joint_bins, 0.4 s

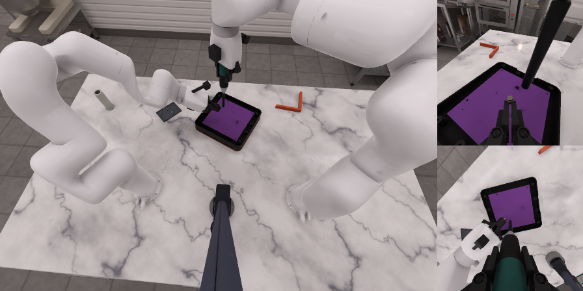R joints 41 5 5 95 -1 81 85, 415 26 327, -1 0 -100, -64 -77 0, 34. L joints 125 -30 -109 142 71 37 -135, 429 64 115, 0 -90 -44, -99 -6 13, 3. Camera -98 5 787, 44 4 -90, 8 -100 0

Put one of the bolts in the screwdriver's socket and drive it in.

128 128 128 128 128 128 128 0 128 115 130 128 132 122 95 0
